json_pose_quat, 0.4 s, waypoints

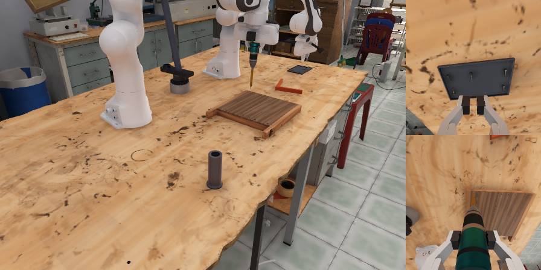R 329 131 230, 0 0 -100, 100 0 0, 35. L 378 696 68, 1 -2 -100, -19 -98 2, 10. Camera 935 -1072 560, -51 70 -50, 80 59 0
{"right": {"position": [0.329, 0.131, 0.230], "rotation": [0.002, 0.707, 0.707, -0.001], "gripper": 0.035}, "left": {"position": [0.378, 0.696, 0.068], "rotation": [0.010, 0.996, -0.093, 0.004], "gripper": 0.010}}

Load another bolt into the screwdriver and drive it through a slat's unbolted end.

{"right": {"position": [0.329, 0.131, 0.231], "rotation": [0.003, 0.707, 0.707, -0.002], "gripper": 0.000}, "left": {"position": [0.377, 0.700, 0.046], "rotation": [0.000, 0.996, -0.092, -0.003]}}
